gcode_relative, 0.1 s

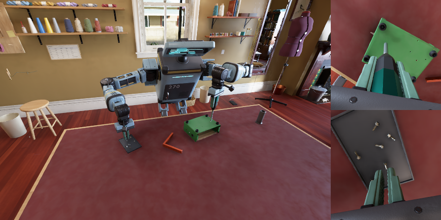R 468 -476 34, -2 -1 -100, 27 -96 0, 8. L 501 105 225, 0 0 -100, 48 -88 -1, 31. Base. Camera 1260 -399 688, -84 20 -51, 23 97 0

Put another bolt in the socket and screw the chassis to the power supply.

T1 G91 G1 X0.4 Y-0.4 Z-3.1 A0.0 B0.0 C0.0 S9.2
T2 G91 G1 X-1.7 Y-1.3 Z-1.1 A0.0 B0.0 C0.0 S15.2
